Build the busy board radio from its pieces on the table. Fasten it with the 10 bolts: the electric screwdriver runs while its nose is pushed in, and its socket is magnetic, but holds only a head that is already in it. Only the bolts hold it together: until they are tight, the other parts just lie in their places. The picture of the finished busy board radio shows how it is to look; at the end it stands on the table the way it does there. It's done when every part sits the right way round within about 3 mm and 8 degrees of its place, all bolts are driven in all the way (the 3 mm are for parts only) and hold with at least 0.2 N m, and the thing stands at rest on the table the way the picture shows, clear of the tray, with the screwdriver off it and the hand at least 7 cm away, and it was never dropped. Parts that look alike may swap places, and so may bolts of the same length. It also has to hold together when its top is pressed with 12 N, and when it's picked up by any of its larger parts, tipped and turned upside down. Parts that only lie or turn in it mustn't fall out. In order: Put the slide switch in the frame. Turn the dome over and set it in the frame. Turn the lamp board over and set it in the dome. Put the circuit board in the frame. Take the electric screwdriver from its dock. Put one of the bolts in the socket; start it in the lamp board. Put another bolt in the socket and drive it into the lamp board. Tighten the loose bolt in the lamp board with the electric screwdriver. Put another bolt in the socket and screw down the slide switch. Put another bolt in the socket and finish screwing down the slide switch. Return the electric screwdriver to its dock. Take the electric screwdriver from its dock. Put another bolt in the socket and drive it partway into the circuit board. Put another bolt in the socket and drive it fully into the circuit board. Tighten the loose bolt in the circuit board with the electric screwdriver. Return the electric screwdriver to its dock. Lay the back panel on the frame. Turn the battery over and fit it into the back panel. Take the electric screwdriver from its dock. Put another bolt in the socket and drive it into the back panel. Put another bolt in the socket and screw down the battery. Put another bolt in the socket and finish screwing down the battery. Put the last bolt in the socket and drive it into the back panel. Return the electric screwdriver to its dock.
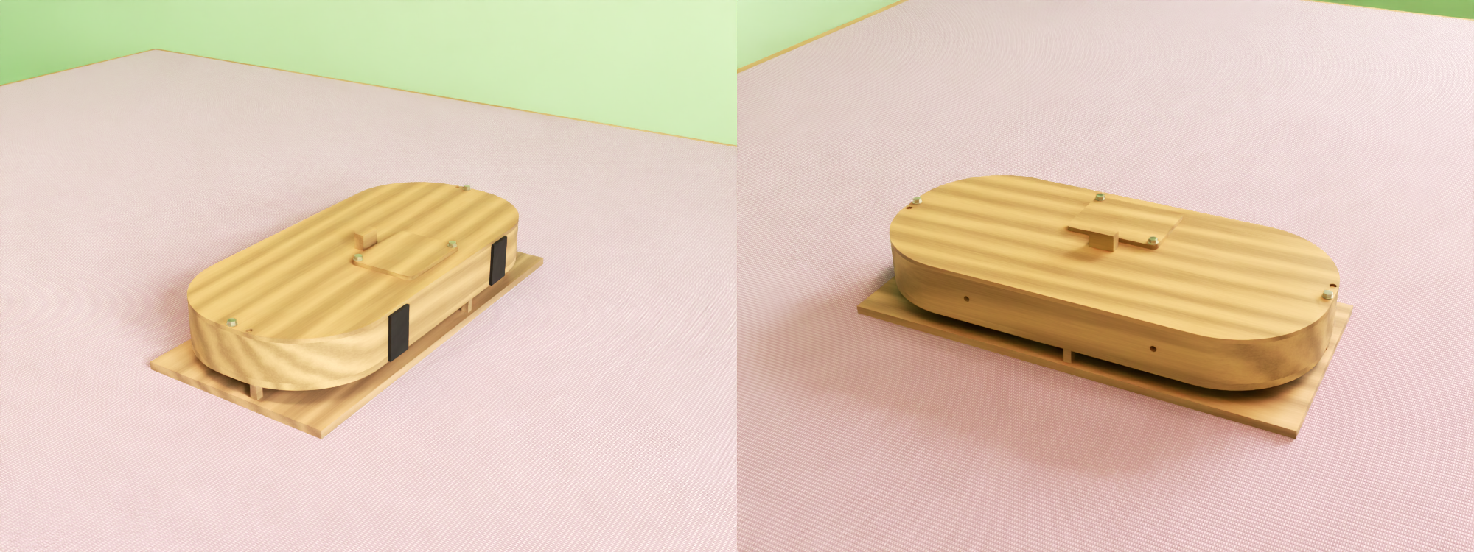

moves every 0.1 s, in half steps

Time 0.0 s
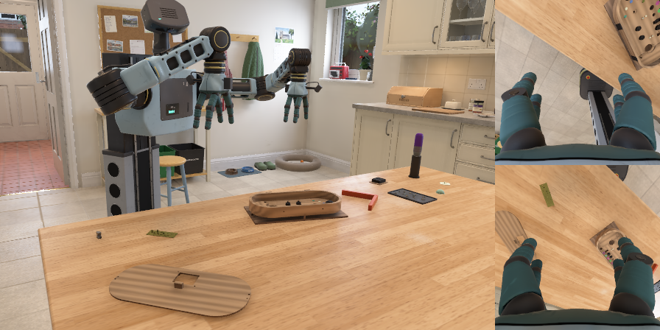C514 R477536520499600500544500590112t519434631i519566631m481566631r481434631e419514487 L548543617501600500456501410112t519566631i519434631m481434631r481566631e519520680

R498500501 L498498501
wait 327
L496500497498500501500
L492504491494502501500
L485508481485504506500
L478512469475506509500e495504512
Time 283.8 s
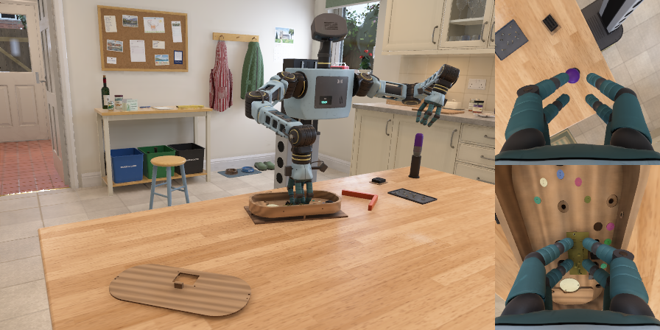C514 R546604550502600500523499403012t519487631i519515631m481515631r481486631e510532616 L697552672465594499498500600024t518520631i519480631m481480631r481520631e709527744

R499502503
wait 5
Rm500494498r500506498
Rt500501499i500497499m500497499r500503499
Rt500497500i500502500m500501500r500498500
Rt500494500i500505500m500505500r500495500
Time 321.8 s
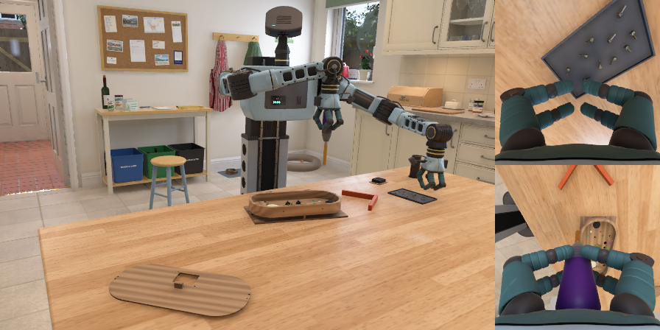C514 R571551580501600500524500403006t519489608i519511608m481514609r481486608e496513587 L672607589496600500504500600009t518512609i519488609m481488609r481512609e649541662

L497520474497530499500
hold
hold
hold
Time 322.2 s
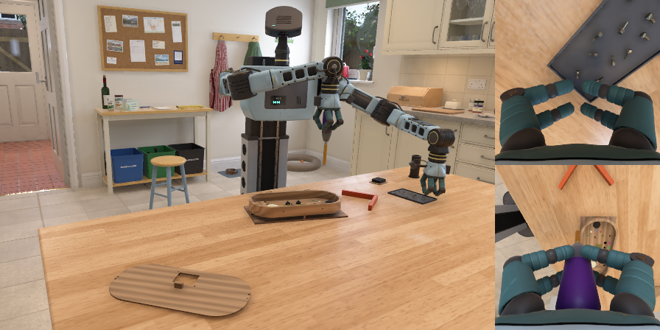C514 R571551581501600500524500403006t519489608i519511608m481514609r481486608e496513587 L672610586496600500517501599009t518512609i519488609m481488609r481512609e646541657

hold
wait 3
L497500504
Ri500488492 L497508504499502498500
L500516504501504497500
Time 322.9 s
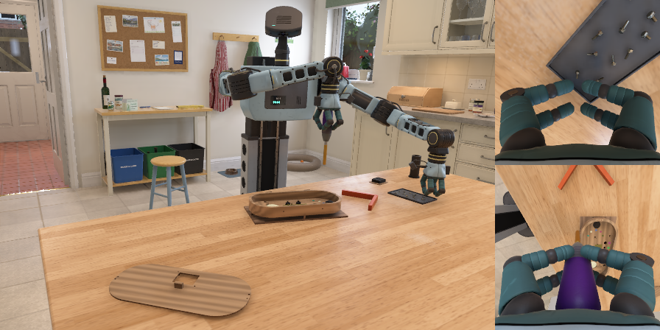C514 R571551581501600500524500403006t519489608i519511608m481514609r481487608e496513587 L672611586497600500518501598009t518512609i519488609m481488609r481512609e646541657

L499524503502506499500
L499528503502506499500
L497526502
L497522502
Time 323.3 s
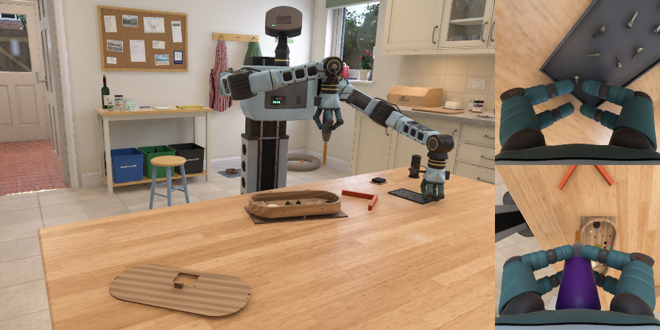C514 R571551581501600500524500403006t519489608i519511608m481514609r481487608e496513587 L672615586497600501520500598009t518512609i519488609m481488609r481511608e644542655

L497516502r500501501
L496516500
hold
Lt500495500i500505500m500505500r500499504
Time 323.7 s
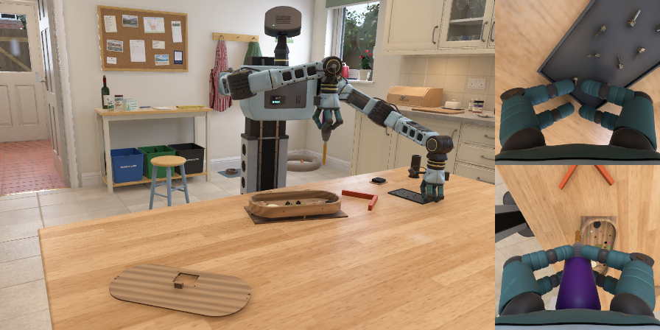C514 R571551581501600500524500403006t519489608i519511608m481514609r481487608e496513587 L672616586498600500520500598008t518512608i519488609m481488609r481509605e643542654

hold
Lm500505500
Lt500496501i500504501m500505500r500499505
Rm500482481 L497508504r500499505
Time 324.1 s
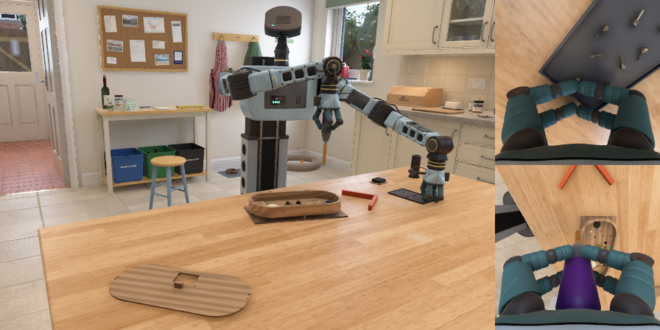C514 R571551581501600500524500403006t519489608i519511608m481514609r481487608e496513587 L672616586497600501521500598000t518506608i519493608m481493610r481506605e643542653

L497506504i500503501
L497504504t501501501i500501500m500503498r500502503
Rt500509494 L498502501t501500500i500503498m500505496r500500501
Lt501498499m500507495r500499500
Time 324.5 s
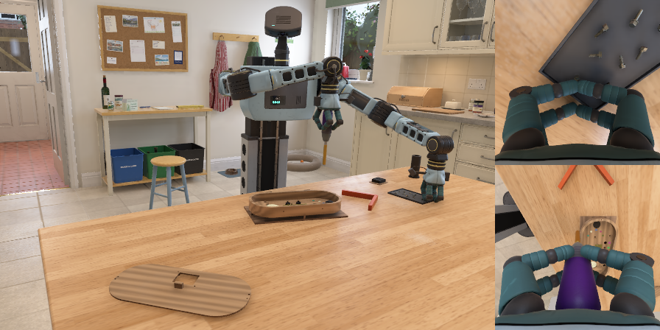C514 R571551581501600500524500403006t519489608i519511608m481514609r481486608e496513587 L672616585497600501521500598000t519505608i519495608m481494610r481505605e643542653

L498500501r500499501
L497498504
Lr500498501
Lt500497498i500504498m500506495
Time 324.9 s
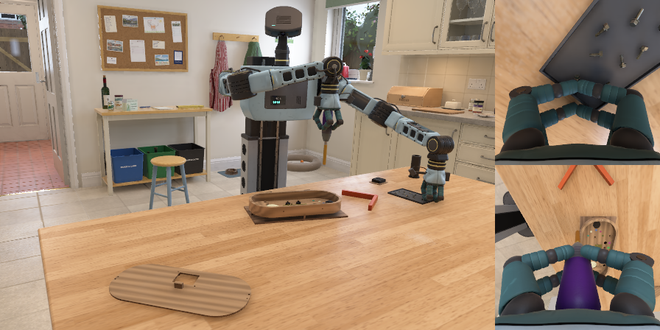C514 R571551581501600500524500403006t519489608i519511608m481514609r481486608e496513587 L672616585497600501521500598000t519505608i519495608m481494610r481505606e643542653

L496496505i500505497m500507495r500497500
Lm500508494r500496499
L496494505t500496497i500506496
L497490504m500509493r500495498
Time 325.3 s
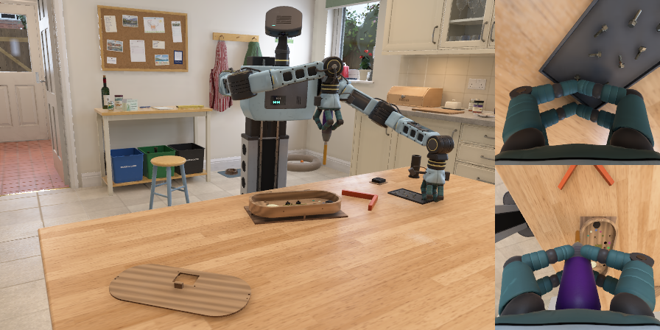C514 R571551581501600500524500403006t519489608i519511608m481514609r481486608e496513587 L672616586497600501521500598000t519505608i519495609m481495610r481505606e643542654

L497486502t500495496i500507494m500510492r500494497
L497480502i500508494
L495474503m500511491r500493496
L495472503t500494495i501509493m500511490
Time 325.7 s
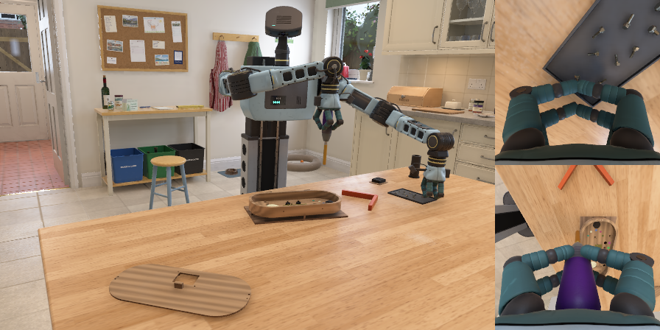C514 R571551581501600500524500403006t519489608i519511608m481514609r481486608e496513587 L672612586497600501521500598000t519505608i519495609m481495610r481505606e644542655

L495474503i501510492r500492495
L497480502i501510492m500512489
Lt500493494i501511491r500491494
Li501511491m500513488
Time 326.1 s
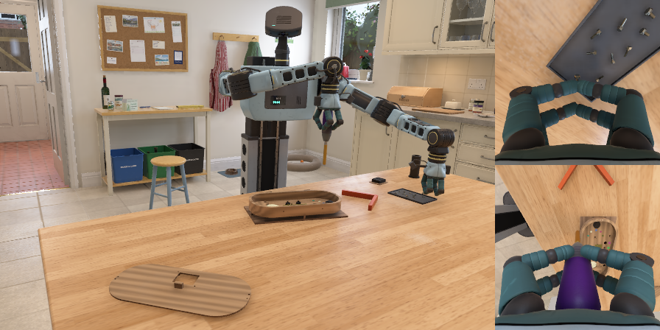C514 R571551581501600500524500403006t519489608i519511608m481514609r481486608e496513587 L672610586497600501521500598000t519505608i519495609m481495610r481505606e646541656

Li501512490m500514487r500490493
Lt500492494i501512490
Lt500492493i501513489m500515486r500490492
Lt500491493i501513489r500489492
Lt500491492i501514488m500516485
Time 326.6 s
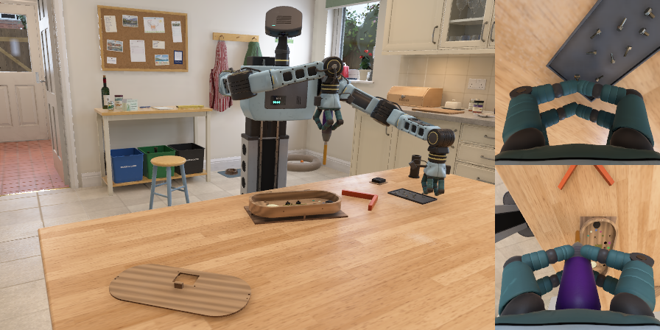C514 R571551581501600500524500403006t519489608i519511608m481514609r481486608e496513587 L672610586497600501521500598000t519505608i519495609m481495610r481504606e646541656

Li501514488
Li501514488
Li501514488
Li501514488
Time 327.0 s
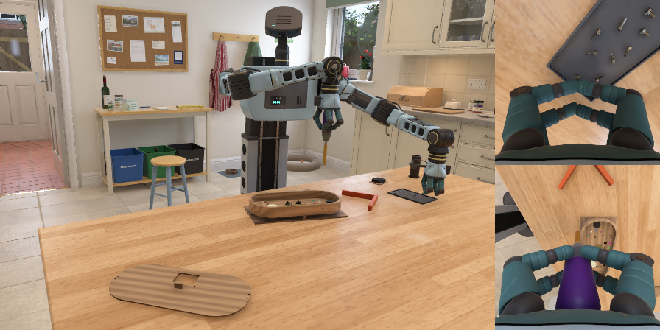C514 R571551581501600500524500403006t519489608i519511608m481514609r481486608e496513587 L672610586497600501521500598000t519505608i519495609m481495610r481504606e646541656

Li501514488
R497498504500498500500 L496496505498500501500i501514488
R500500504501496497500 L494496506i501514487
R502502508502490495500 L490498510497496504500i501514487
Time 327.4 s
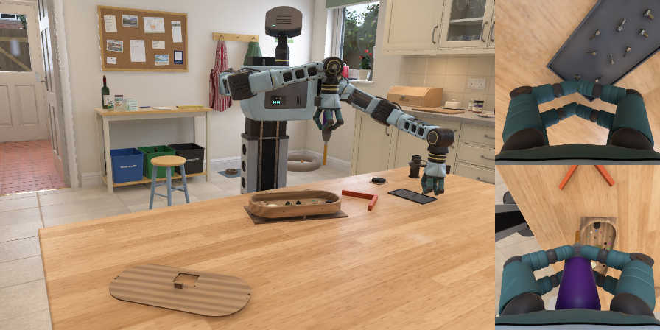C514 R571551581501600501526500403006t519489608i519511608m481514609r481486608e496513587 L672610586497600500520501598000t519505608i519495609m481495610r481504606e646541657

R501504511502484492500 L484498516497494506500i501514487e514500522
R503506517505474488500 L476498523496490509500i501514488
R506510522506468485500 L472496527495488512500i501514488
R511514528505460481500 L466496533494486515500t500491493i501514488
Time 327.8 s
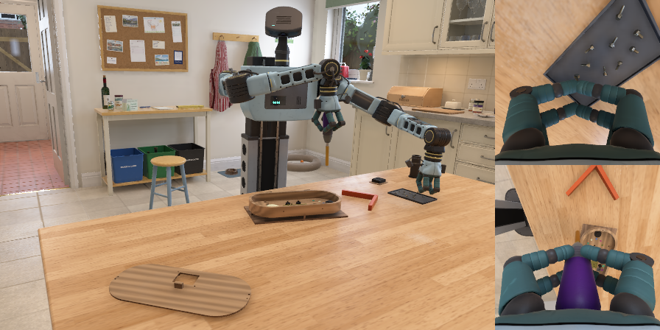C514 R572553583507600503538500407006t519489609i519511608m481514609r481486608e494515586 L669610589493600498516503599000t519504608i519495609m481495610r481504606e649542663

R515516531505454476500 L459496537492482518500i501514487
R517518534504448475500 L453496543492480518500
R518520536503446473500 L449498545491480521500
R516522537502444471500 L448496546492480523500
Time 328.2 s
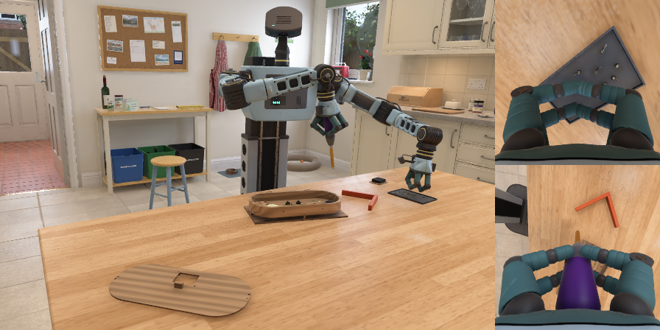C514 R576557589520597510566494425006t519489609i519511608m481514608r481487608e491521586 L660609596482598491503510599000t519503607i519496608m481495610r481504606e654543674

R516522537501444469500 L445496545493480525500
R515522535498446469500e477534504 L442496544495480524500
R517524534498446467500 L439496543495480524500
R520524535495448466500 L442496544495480524500
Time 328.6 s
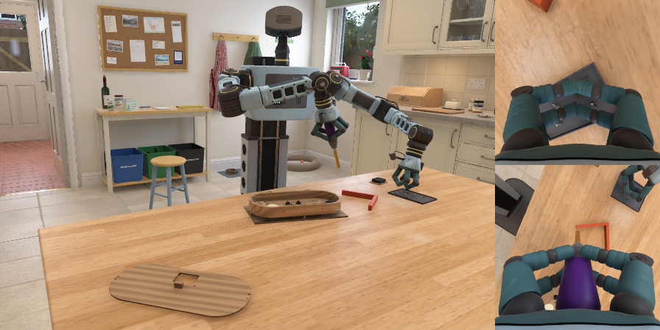C514 R579561595533592518584480450006t519489609i519511608m481514608r481487608e487527587 L650609603471594484489513599000t519503607i519496608m481495610r481504606e656543685

R520524535494448464500 L445498545496480525500
R520524535491450464500 L448498543496480525500
R521524537488450463500 L447498541499480526500
R518522536487452461500 L446498542498480524500
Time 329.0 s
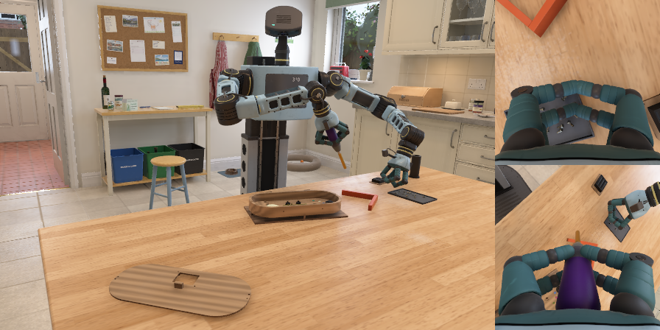C514 R583565601544586525589461475006t519489609i519511608m481514608r481487608e484534588 L642609609462590479477513596000t519503607i519496608m481495610r481504606e658540695

R518522536486454462500i500488491 L443498541499482526500
R517522534486458462500 L442498544499482526500
R519522533485460465500 L444496543499482526500
R518522529487466468500 L445498545499482526500
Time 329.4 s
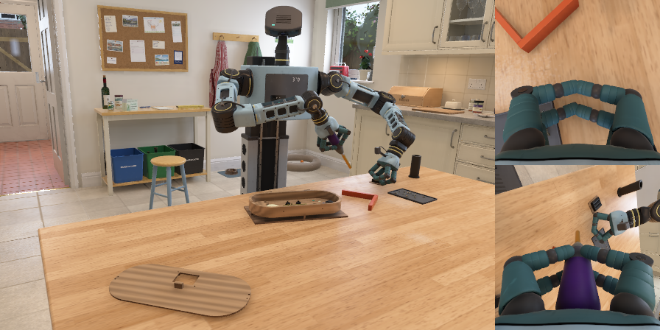C514 R587569606555577531581441502006t519489609i519511608m481513608r481487608e482541591 L633609616452583473465510593000t519503607i519496608m481495610r481504606e659535703

R517524527488472475500e499524510 L444498543499484526500
R515524523491480480500 L447500541500486525500
R513522520494486485500 L454500537499486523500
R513516515497492490500 L461500533499488519500
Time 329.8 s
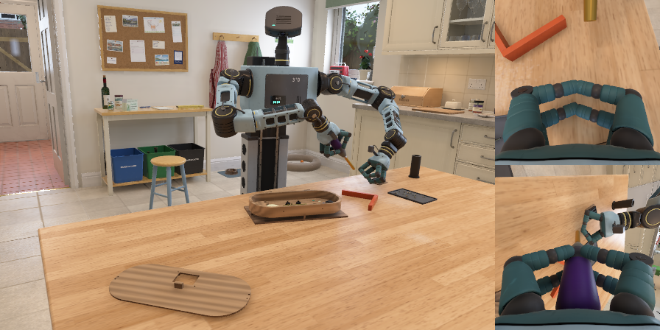C514 R591574611561571535570431517006t519489609i519511608m481513608r481487608e482545592 L623608624442575467454504589000t519503607i519496608m481495610r481504606e659530708

R511514512 L469500527499490514500
R508510509499498498500 L474500519501494511500
R503506505 L482500513500496509500
L488498507
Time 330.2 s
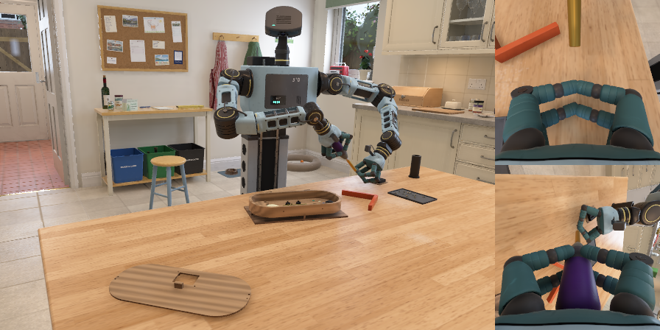C514 R593576612561571536569430519006t519489609i519511608m481513608r481487608e483546593 L619609627439571465450501587000t519503607i519496608m481495610r481504606e660527709

hold
R498498501
hold
hold
hold
Rm500483482
hold
hold
hold
hold
hold
hold
hold
hold
hold
hold
hold
hold
hold
hold
Rt500510493
Ri500488490
hold
Rt500509493
Rm500483483r500516486
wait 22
Ri500487490
hold
hold
hold
hold
hold
hold
hold
hold
hold
hold
hold
hold
hold
Ri500487489
hold
Rm500483484
hold
hold
hold
hold
hold
hold
hold
hold
hold
hold
hold
hold
hold
hold
L498498501502500499500t500493495i500512489m500515486
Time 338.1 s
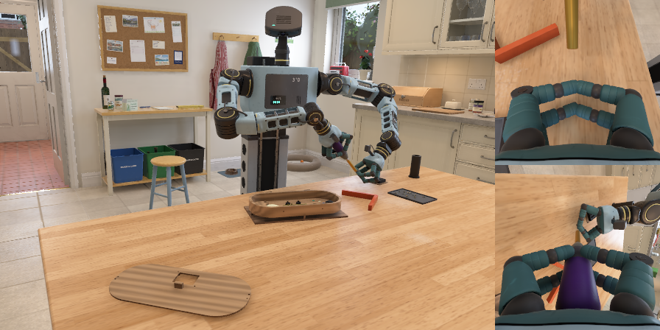C514 R593576612561571535569430519006t519489609i519511608m481513608r481487608e484546593 L619609627438570465450500587000t519503607i519496608m481495610r481504606e660527710

L507496496503500496500t500497497i500507493m500510490r500493495
L522492490506500490500t500504500i500498498m500500496r500502500
L546488479511498482500t500508502i500492501m500493499r500507503
L568482471518496474500t500508502r500507503
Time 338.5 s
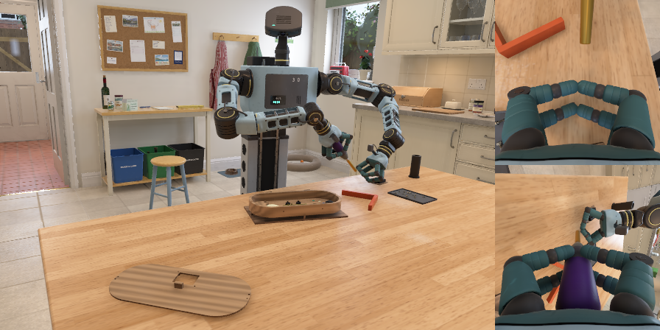C514 R593576612561571535569430519006t519489609i519511608m481513608r481487608e484546593 L624607625443576468450500587000t519508608i519492608m481492609r481508607e660527709

L590474461523496467500
L610466454527494458500
L623462449529494454500
L629460448530492451500
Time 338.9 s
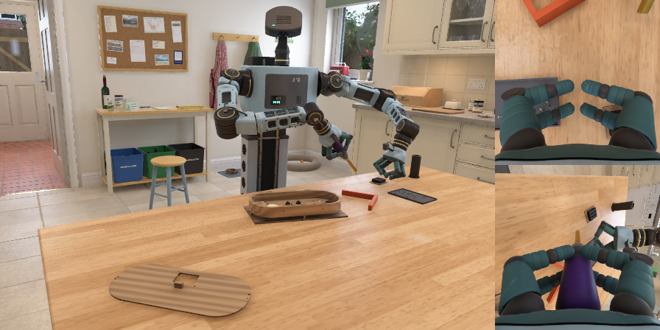C514 R593576612561571535569430519006t519489609i519511608m481513608r481487608e484546593 L640603618460589477448498585008t519512609i519488609m481488609r481511609e660531704

L626460450528492452500
L618460452528494452500
L606464456526494456500
L590468461521496460500
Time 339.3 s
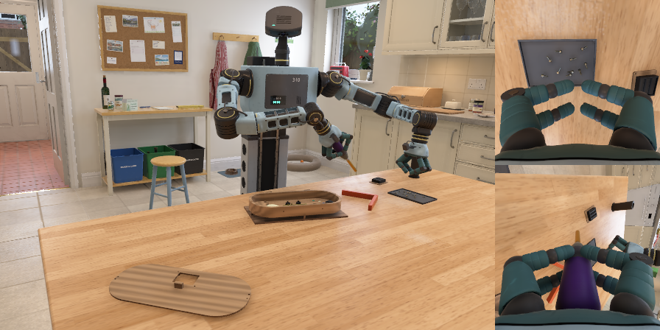C514 R593576612561571535569430519006t519489609i519511608m481513608r481487608e483546593 L662597610485599492444498583008t519512609i519488609m481488609r481512609e659538690

L565472473516496471500
Rt500510493 L540478482509498479500
L518486492
hold
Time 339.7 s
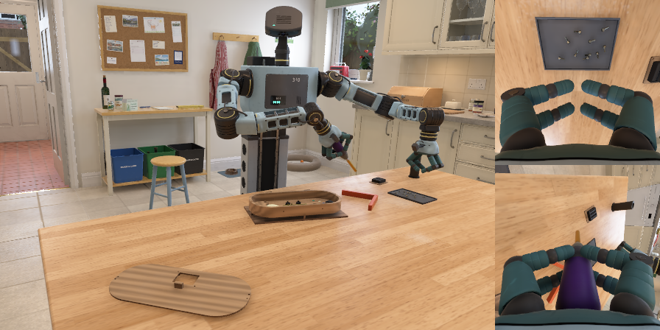C514 R593576612561571535569430519006t519489609i519511608m481513608r481487608e483546593 L672593606499600499443500582008t519512609i519488609m481488609r481512609e658538682

L500498500501500497500
hold
hold
hold
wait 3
